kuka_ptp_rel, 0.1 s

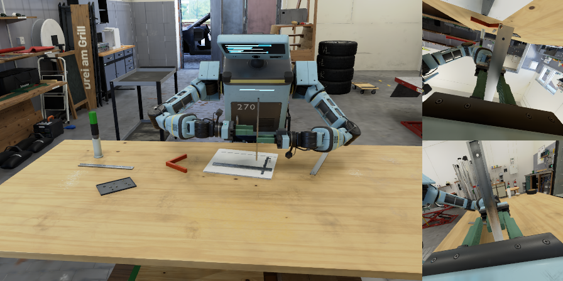R joints 87 48 -68 108 -27 34 -84, 480 -33 206, 0 100 0, 100 0 0, 45. L joints 71 37 -51 105 130 -41 -73, 481 7 167, 0 -100 0, 100 0 0, 24. Torso joints 356. Base. Camera 1878 -57 681, -93 -10 -35, -10 100 -2

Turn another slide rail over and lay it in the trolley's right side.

R: PTP_REL {A1 0.12, A2 -0.29, A3 -0.16, A4 -0.02, A5 -0.17, A6 -0.27, A7 0.14}
L: GRIP(10.4)
